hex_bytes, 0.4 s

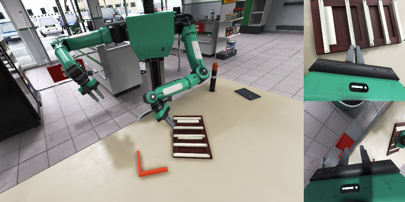R -374 454 772, 41 91 0, 91 -41 1, 33. L 56 604 648, 54 80 -27, -41 -3 -91, 6. Base. Camera 643, -6 55 83, 99 11 0

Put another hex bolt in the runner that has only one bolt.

800800800800800800B458098017FD800800800E13800800800
